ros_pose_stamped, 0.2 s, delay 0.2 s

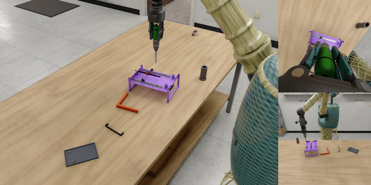R 540 -682 328, 0 2 -100, -95 32 1, 35. Base. Camera 414 646 946, 14 -78 -61, -99 -15 -3
pose: {position: {x: 0.5396, y: -0.6819, z: 0.3278}, orientation: {x: -0.584, y: 0.812, z: 0.008, w: 0.003}}
gripper: {position: 0.0352}
base: {forward: 0.0000, left: 0.0000, turn_left: 0.000}

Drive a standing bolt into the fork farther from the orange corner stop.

pose: {position: {x: 0.5683, y: -0.6930, z: 0.2933}, orientation: {x: -0.584, y: 0.812, z: 0.007, w: 0.003}}
gripper: {position: 0.0004}
